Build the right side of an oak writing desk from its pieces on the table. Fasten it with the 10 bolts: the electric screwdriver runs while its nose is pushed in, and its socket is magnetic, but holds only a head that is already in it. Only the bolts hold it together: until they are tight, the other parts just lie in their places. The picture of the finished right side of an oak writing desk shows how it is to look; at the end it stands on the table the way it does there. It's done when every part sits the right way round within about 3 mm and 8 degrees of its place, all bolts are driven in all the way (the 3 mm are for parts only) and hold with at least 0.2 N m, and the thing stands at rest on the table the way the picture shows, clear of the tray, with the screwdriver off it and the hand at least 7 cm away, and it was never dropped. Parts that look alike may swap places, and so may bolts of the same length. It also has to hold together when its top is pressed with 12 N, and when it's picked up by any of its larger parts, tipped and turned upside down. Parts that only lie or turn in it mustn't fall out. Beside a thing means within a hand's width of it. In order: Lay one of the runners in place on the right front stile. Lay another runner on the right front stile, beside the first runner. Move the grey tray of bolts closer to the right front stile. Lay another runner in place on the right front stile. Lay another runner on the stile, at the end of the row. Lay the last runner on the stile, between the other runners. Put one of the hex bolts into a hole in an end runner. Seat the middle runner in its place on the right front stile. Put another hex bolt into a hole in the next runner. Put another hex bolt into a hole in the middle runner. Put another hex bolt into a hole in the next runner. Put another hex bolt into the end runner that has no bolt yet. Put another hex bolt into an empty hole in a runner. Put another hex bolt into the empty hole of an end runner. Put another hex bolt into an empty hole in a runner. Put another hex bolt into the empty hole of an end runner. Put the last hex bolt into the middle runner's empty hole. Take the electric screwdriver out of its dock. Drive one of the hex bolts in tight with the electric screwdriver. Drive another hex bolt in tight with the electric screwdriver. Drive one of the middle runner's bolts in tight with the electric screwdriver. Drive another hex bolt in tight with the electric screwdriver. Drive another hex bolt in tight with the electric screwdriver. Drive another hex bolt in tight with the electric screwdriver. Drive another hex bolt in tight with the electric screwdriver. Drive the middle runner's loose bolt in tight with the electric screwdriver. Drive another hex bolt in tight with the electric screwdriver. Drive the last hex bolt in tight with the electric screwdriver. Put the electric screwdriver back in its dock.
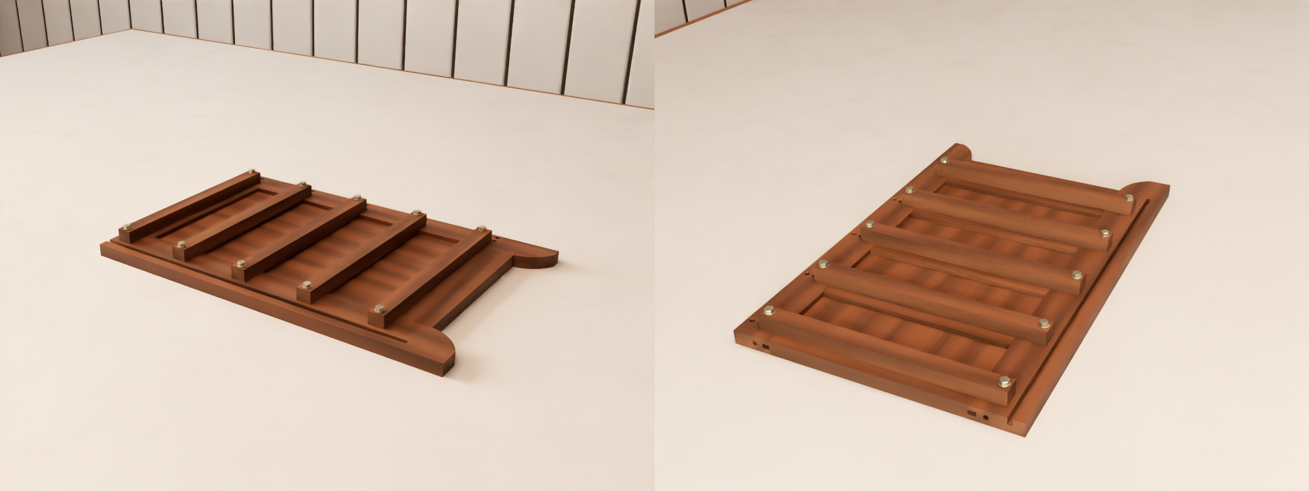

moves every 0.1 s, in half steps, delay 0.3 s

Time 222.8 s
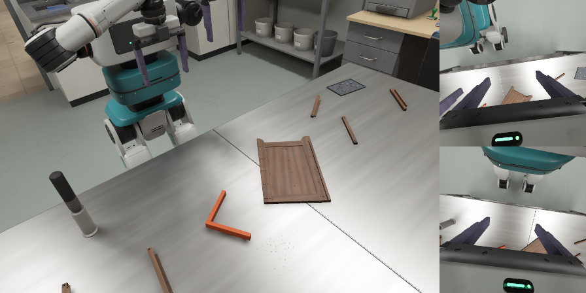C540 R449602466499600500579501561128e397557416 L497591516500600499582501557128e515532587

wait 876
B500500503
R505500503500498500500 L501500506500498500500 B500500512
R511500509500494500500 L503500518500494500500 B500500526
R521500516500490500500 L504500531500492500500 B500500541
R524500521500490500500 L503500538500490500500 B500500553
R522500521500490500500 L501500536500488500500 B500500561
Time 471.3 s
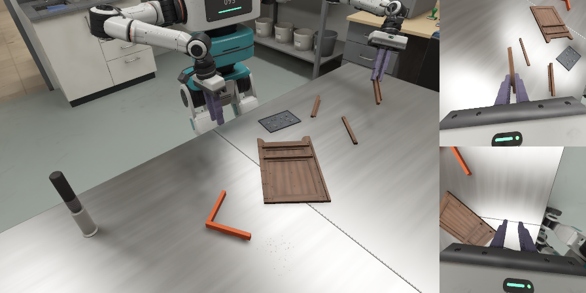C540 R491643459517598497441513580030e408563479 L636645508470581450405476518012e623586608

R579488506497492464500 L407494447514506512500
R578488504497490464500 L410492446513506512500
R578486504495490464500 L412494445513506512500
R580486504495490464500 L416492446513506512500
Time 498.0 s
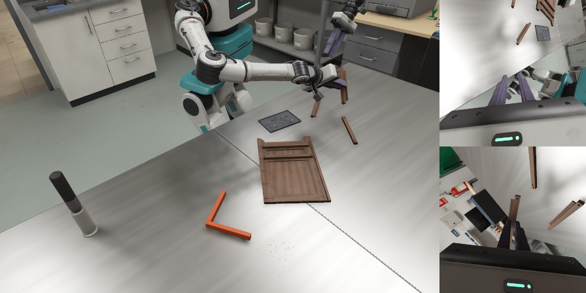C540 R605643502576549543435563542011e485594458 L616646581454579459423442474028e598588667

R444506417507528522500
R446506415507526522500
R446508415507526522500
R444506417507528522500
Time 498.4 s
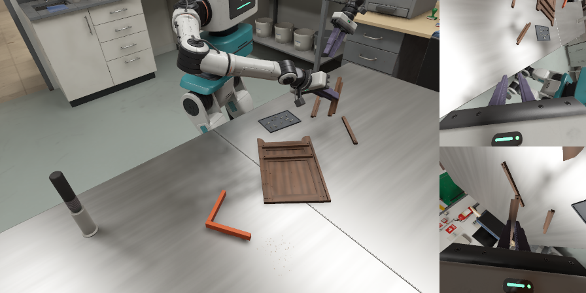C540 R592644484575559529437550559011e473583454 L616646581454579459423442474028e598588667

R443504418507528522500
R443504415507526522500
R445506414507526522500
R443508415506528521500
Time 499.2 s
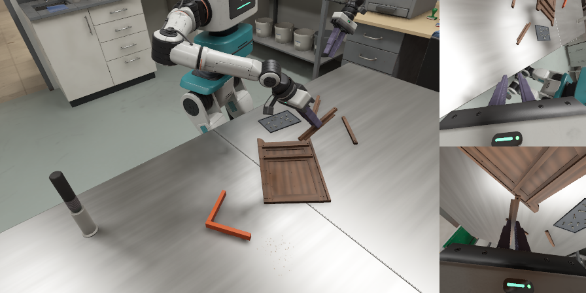C540 R567647446560579509456523587011e456575453 L616646581454579459423442474028e598588667

R446516415506526521500
R448520418506526521500
R453530428506526521500
R462538439505524519500
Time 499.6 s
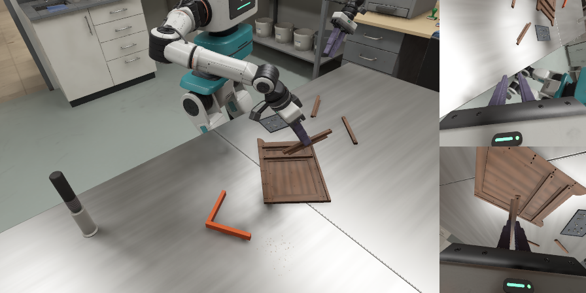C540 R553649425546589502475511596011e456573453 L616646581454579459423442474028e598589667

R470546452505520516500
R480550468503518513500
R490550480501514512500
R497544492502510509500
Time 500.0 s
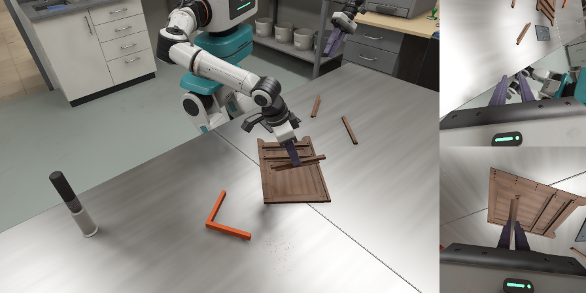C540 R544657411533594500492503600011e463575453 L616646581454579459423442474028e598588667

R499534498501506504500
R499524498
R500516500
R502506499500500500500
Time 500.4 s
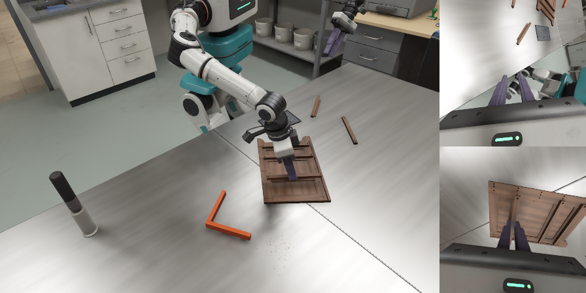C540 R543666409527596499499501600011e468578453 L616646581454579459423442474028e598588667

hold
R500500500
hold
hold
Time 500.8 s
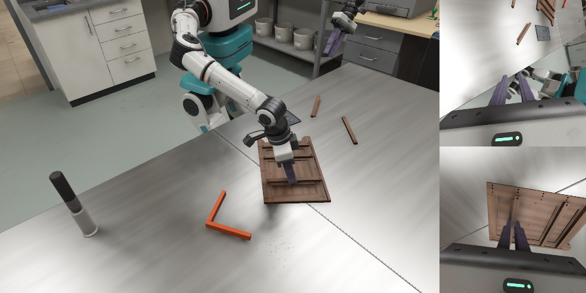C540 R543669409527596499500501600011e469579453 L616646581454579459423442474028e598588667

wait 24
R498502501500500503500
R497506500499500506500
R500506500
R501506502
hold
R503500500
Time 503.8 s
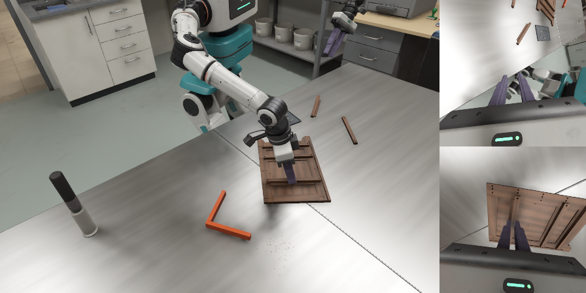C540 R542670409524597499500501600011e471580453 L616646581454579459423442474028e598589667

R504500499
R504502499
R502502499500500497500
R502502499499500496500
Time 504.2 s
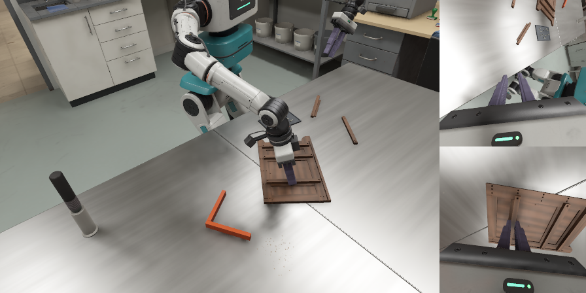C540 R543670409524597499500501600011e471580453 L616646581454579459423442474028e598589667

R502504499
R502504499
hold
R501506502
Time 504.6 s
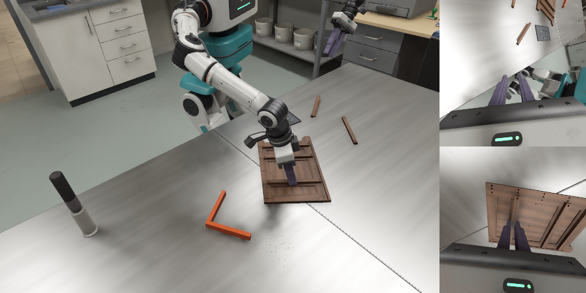C540 R543671409526597499500501600011e471580453 L616646581454579459423442474028e598589667

R498506501
R497508500502500499500
R497506500
R497504500
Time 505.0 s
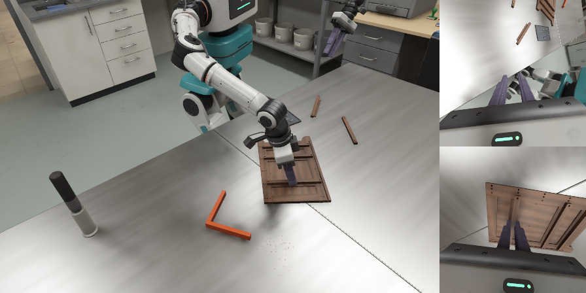C540 R543671409526596498500502600011e470580453 L616646581454579459423442474028e598588667

R500502500
hold
hold
hold
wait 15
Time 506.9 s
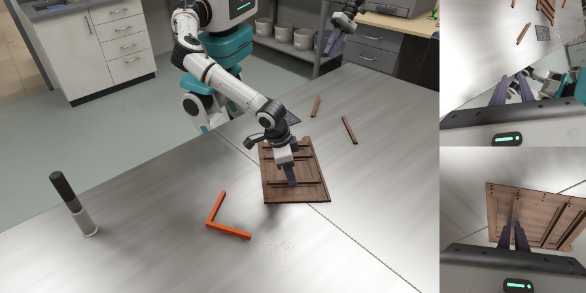C540 R543671409527596499500501600011e470581453 L616646581454579459423442474028e598589667

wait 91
R500502500498500501514
hold
hold
hold
hold
R500500500
R500496500 L500500497500500500503
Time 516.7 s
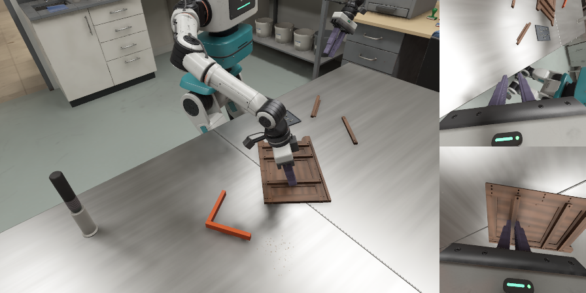C540 R543671409527596498500502600021e470581453 L616646581454579459423442474028e598589667

R500474500500498500500 L500502477499500498500
R498452504500494500500 L498504453499502496500
R496442521494482499500 L497504431498504491500
R498444540490470500500 L497504416496506485503
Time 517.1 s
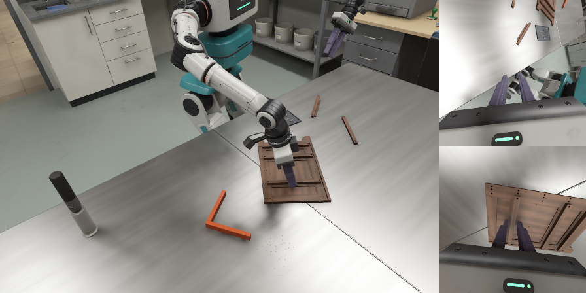C540 R543671409526596498500502600025e469579453 L616646580455579459423442474028e599589666

R498452555490464500500e462468500 L495504407495508481503
R497462564491462502500 L494506403495508481496
R496470572491464502500 L496508401494506482500
R494476576491464502500 L496512401494506482500
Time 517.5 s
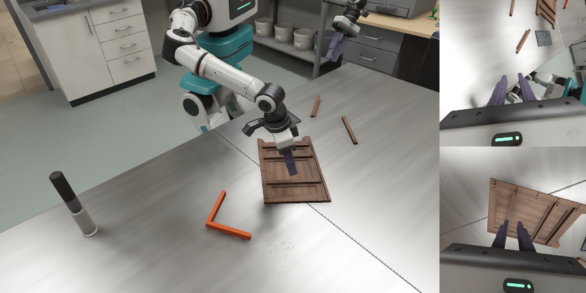C540 R542658415527596498483507598025e461573453 L615647564459582459417448478031e603591655

R495478578492464499500 L495508400495508481506
R497482577492464499500 L493506398495508481500
R497486577491464502500 L495506400495506481500
R495488578491464502500 L496510404495506481500
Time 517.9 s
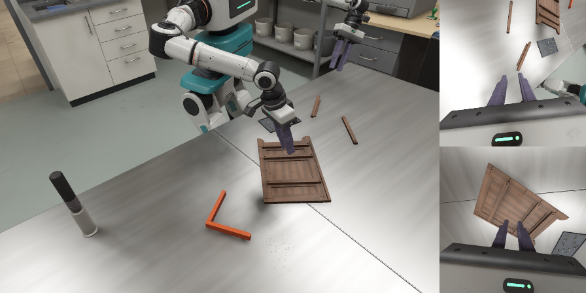C540 R542652429527596497460513590025e455570453 L614649544467585458411458484031e606592643

R495486578493464501500 L496510404492508481500
R494486576493464501500 L496512404492508481500
R495488575490464500500 L496514404495506481500
R497490571490466500500e503488500 L496516404495506481500
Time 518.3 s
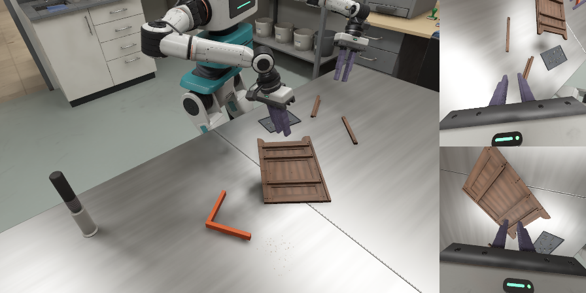C540 R541648448527596498434520572025e449569454 L613651520477587457404472492027e606593620

R498492562493470501500 L497524408494506482500
R498496550496476501500 L497534418494506482500
R498498527 L499544434495506484500
L500550449496506485500
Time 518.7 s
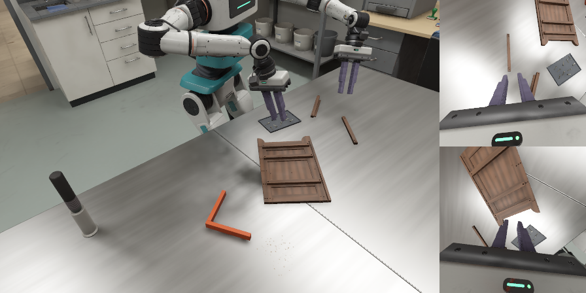C540 R540646462528596497419525553025e448568454 L611653501486588455401483498027e602592605

L502552468496504485500
R502500499500500500500 L502552483496504488500
L503546495497502492500
L502538499
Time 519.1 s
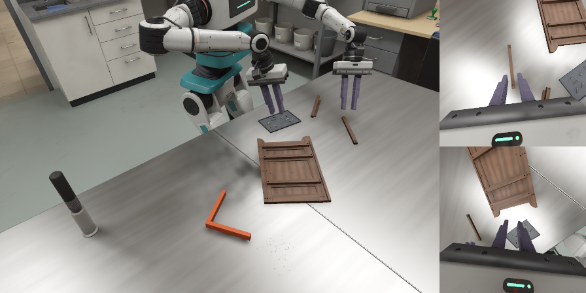C540 R539645469528596498414526543025e449567454 L610662485493588452400495504027e594595591

L500526500499500498500
L497520500
hold
hold
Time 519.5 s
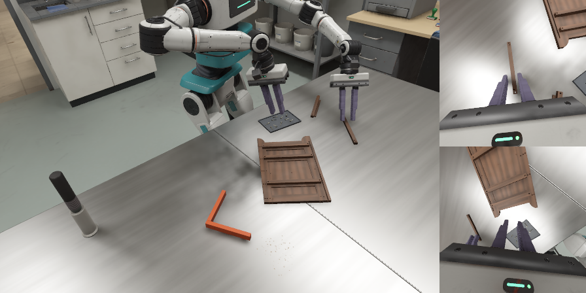C540 R540645469528596498414526543025e449567454 L611673483498587450400501506027e591600588

hold
hold
hold
hold
hold
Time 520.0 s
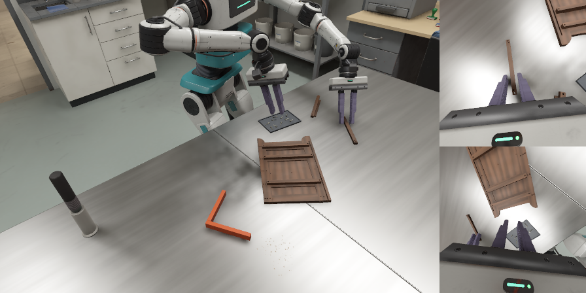C540 R540645469528596498414526543025e449567454 L610674483498587450400501506027e590601588

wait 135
L500500500500500500473
hold
hold
hold
hold
hold
hold
hold
hold
hold
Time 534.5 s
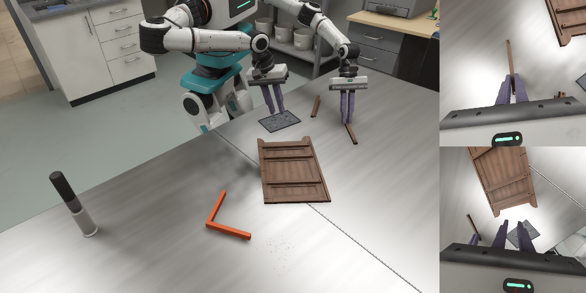C540 R540645469528596498414526543025e449567454 L610674483498587450400501506011e590601588

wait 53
R501500502500500500505 L500498500
R514496514503498498500 L498480501499502498500
R532490528507496492500 L500458503496504498500
R543486535513494484500 L503440508491512495500
R547486540520490477497 L504430512483522491500
R544486539523488471500 L502428522479526489500
R544484539523488471500 L497432535477528490500
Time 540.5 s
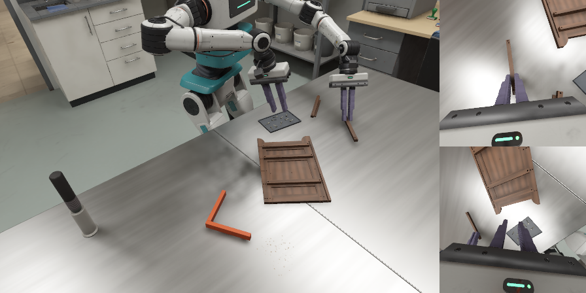C540 R544644473532595502414528542030e452567454 L610668483498586448400503509011e595598593

R544486539523488471500 L496436544477528490500
R544486539525490473500 L498442550478528492500
R544488537525490473500 L495448552480528491500
R547488537523488471500 L492452555479528489500
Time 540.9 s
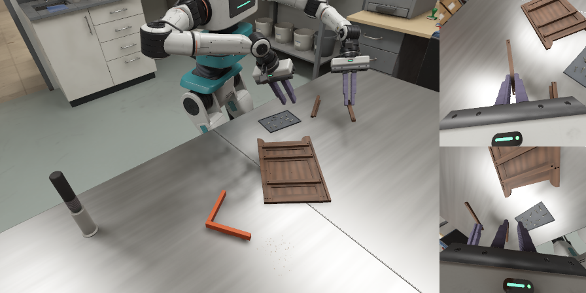C540 R553641481547586519416536541027e450570454 L610654488495578437404513524011e601597605

R547488537522488473500 L492458560477528490500
R548488538522490473500 L493460562477528490500
R548488538523490471500 L494462563479528489500
R548486538523488471500 L492462565479528489500
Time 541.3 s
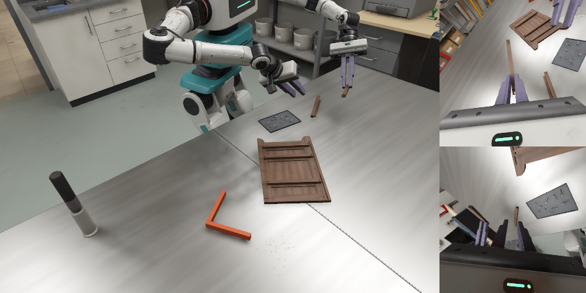C540 R564638490562568540422547542027e452576454 L609641502486566426414529542011e605598628

R547484540523488471500 L492462565478528492500
R544484539523490471500 L491462563478528492500
R543484538523490471500 L492466557480526491500
R544482539523490471500 L490472551483522491500
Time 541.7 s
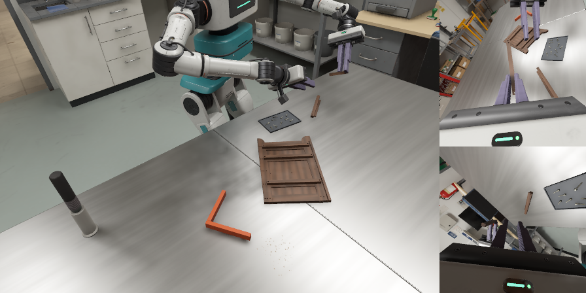C540 R575636498570545556429555544027e458588454 L607632516475554420427544552011e603601644

R543480542523490471500 L491476543485518494500
R542480543523488471500 L494478535489516496500
R538480544523488474500 L497484525492514496500
R535480544523490474500 L498490520493510498500
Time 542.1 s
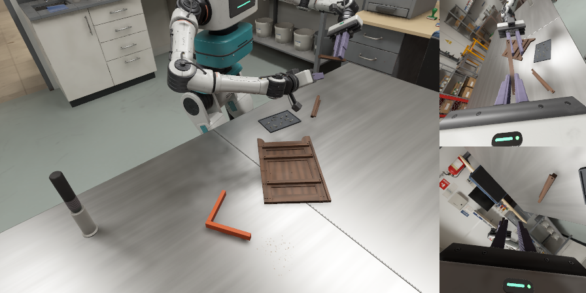C540 R583633506571522566436560548027e464600457 L605625528466546418439556557011e600602652

R527478540520492477500 L497494510496504498500
R519478536517494479500
R511480530510496487500 L500500500500500500500
R505484522
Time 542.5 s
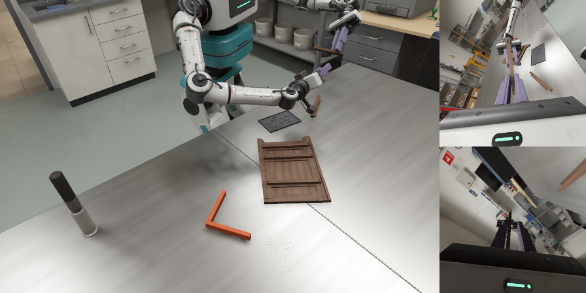C540 R592629515567495574444563554027e475615465 L604621534459541419447562558011e599602655

R501488512 L500500500
R498498504500500500500
hold
hold
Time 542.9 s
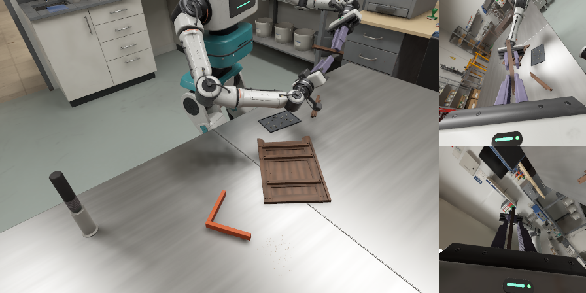C540 R595625522563483576449564558027e480620470 L604621535458540418447562558011e599602655

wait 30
R500498500
R502490506
R502482516
R502482519
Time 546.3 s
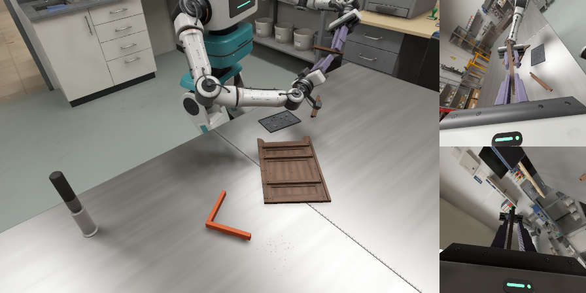C540 R594624522563483576449564558027e480620470 L604621534459540418447562558011e599602655

R501484517
R500486516
R500490510
R499496506
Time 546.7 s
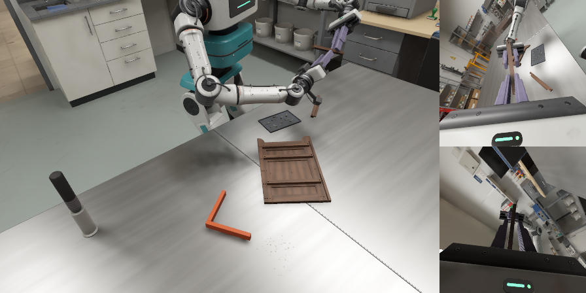C540 R595620526563483576449564557027e480620469 L604621534458540418447562558011e599602655

hold
hold
R500500500500500500473
hold
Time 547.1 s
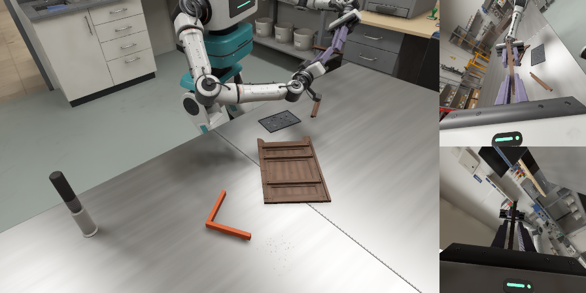C540 R595619527563483576449564557027e480620469 L604621534458540418447562558011e599602655

hold
hold
hold
hold
hold
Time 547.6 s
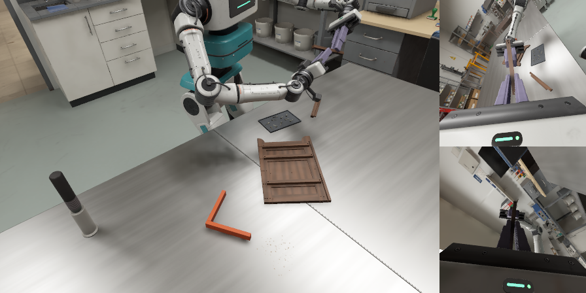C540 R595619527563483575449564558011e480620469 L604621534458540419447562558011e599602655

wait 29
L500500500500500500516
hold
hold
L507494512
R499500498 L515486529
R489504483494500499500e493486488 L524488553
R476508466488498497500 L526498571
R468512446479496493500 L523518581
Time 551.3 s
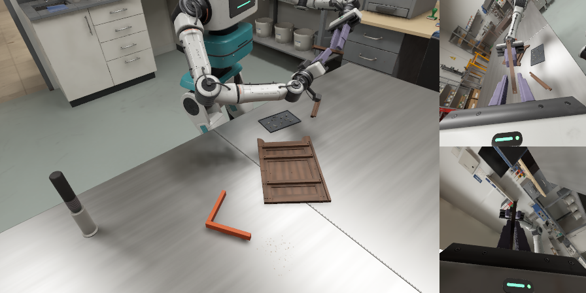C540 R595619527563483576449564557011e480620469 L605620536458540419447562558027e599602656

R467514429470496491500 L519534582
R466516422464496490500 L516548579
R465516423464496490500 L515556574
R466518425464496490500 L513560571
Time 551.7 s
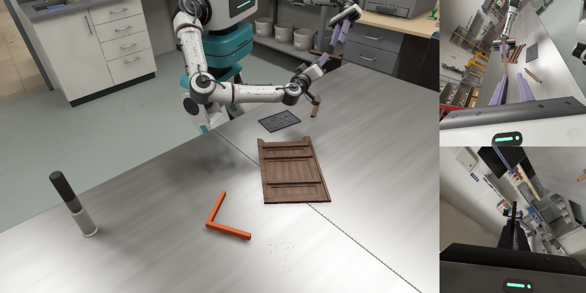C540 R589621518562490578451572548011e476615465 L611621552459541418447563558027e595599666

R469520422464494490500 L509564569
R472520423464494490500 L506560562
R474518421464496490500 L505554555
R472518423465496492500 L503542543e493496511
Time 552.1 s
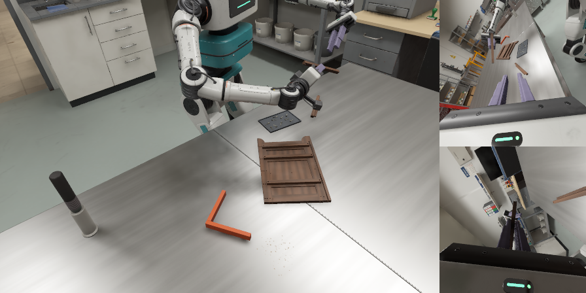C540 R582625501559508580456586525011e471607460 L614634569459540418447563557027e590599675

R472520425465496492500 L502532532
R472522425464496490500 L502518519
R473520424464496490500
R472518423464496490500
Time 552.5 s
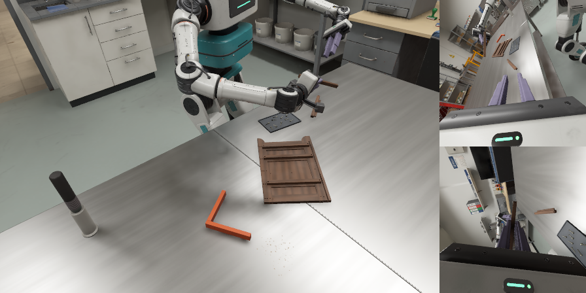C540 R576628484558525578462592499011e468601457 L615644580459540418447563557027e586599679

R471520421464496490500
R470520424464496490500
R472520425464496490500
R472520423464496490500
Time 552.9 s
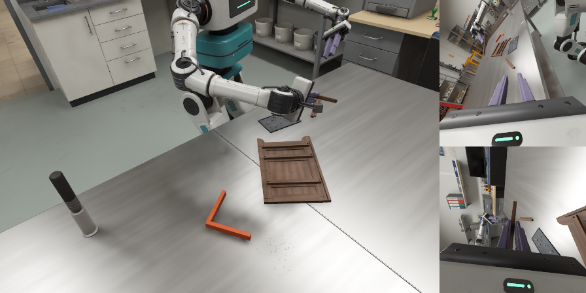C540 R568633464558543569471590469011e466596456 L615646582458540418447563558027e586599679

R472522423465496492500
R472522423465496492500
R472520425464498490500
R472518425464498490500
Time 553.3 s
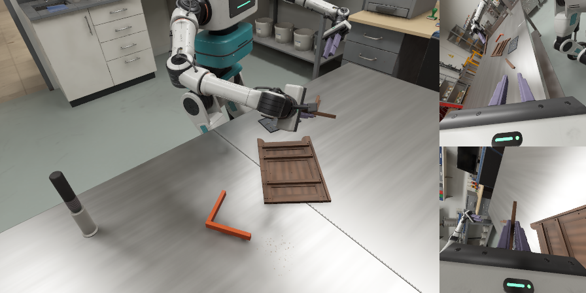C540 R562638448560556558479580444011e464593455 L615646581458540418447562558027e586599679

R472518423464496490500e486486498
R474520421464496490500
R473522424464496490500
R475524426464496490500
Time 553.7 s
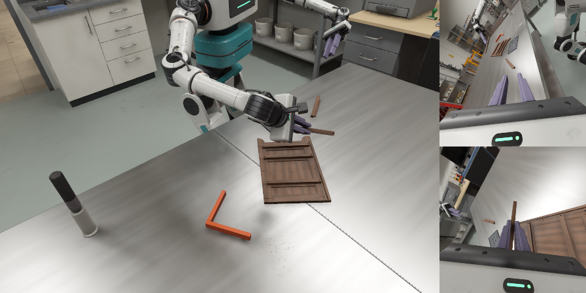C540 R556641433562564545485566426011e461592455 L615646581458540418447562558027e586599679

R473524424464498490500
R472528425463498491500
R473530427464496490500
R474534431465496492500
